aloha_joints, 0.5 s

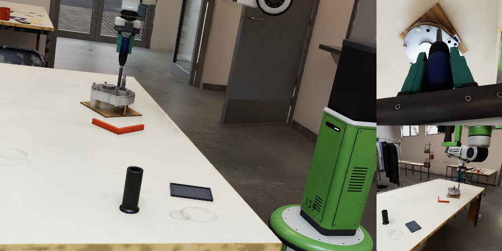R joints 26 94 109 81 82 72 -12, 666 -525 232, 1 1 -100, -100 6 -1, 34. Torso joints 497. Base. Camera 1125 1524 553, -34 -90 -27, -94 31 17
[0.462, 1.648, 1.908, 1.405, 1.434, 1.260, -0.203, 0.36, 0.497, 0.000, 0.000, 0.000]

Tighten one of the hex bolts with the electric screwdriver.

[0.461, 1.642, 1.909, 1.405, 1.435, 1.253, -0.201, 0.00, 0.497, 0.000, 0.000, 0.000]
